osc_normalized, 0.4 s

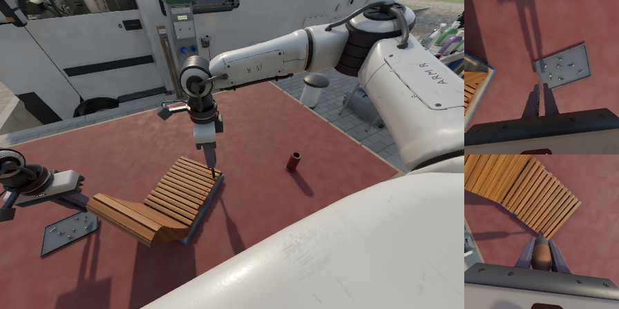R 452 -103 153, 0 0 -100, 95 -31 0, 33. L 518 311 47, 5 -1 -100, 11 99 0, 11. Base. Head -25 50. Camera 139 -32 548, 58 -27 -77, -42 -91 0

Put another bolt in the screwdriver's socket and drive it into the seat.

[0.000, 0.012, -0.004, 0.000, 0.000, 0.000, 1.00, 0.000, 0.000, 0.000, 0.000, 0.000, 0.000, 0.83, 0.000, 0.000, 0.000, 0.000, 0.000]
